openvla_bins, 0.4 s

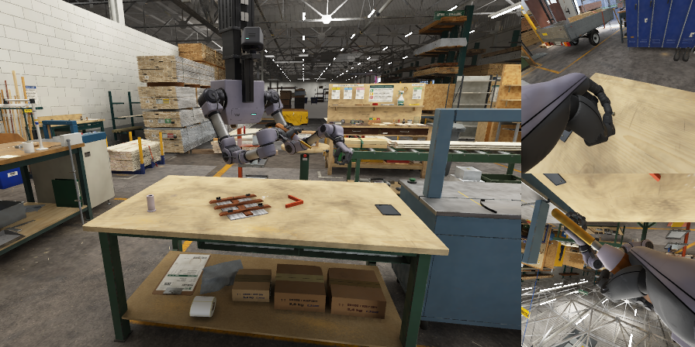R 192 -240 1442, 72 -67 21, 21 49 85, 0, tips 35 63 103, 21 37 68, 5 36 68, -11 32 64, -25 29 62. L 435 -43 1581, -29 96 -1, -64 -18 75, 0, tips 16 -41 108, 21 -52 109, 5 -44 68, -12 -41 61, -27 -38 55. Base. Camera 1384, 0 -97 -26

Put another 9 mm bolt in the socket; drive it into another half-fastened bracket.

117 194 160 157 122 150 0 128 128 128 128 129 129 128 128 129 128 128 128 128 128 128 75 170 111 94 136 166 0 128 128 128 128 128 128 128 128 128 128 128 128 128 128 128 128 128 128
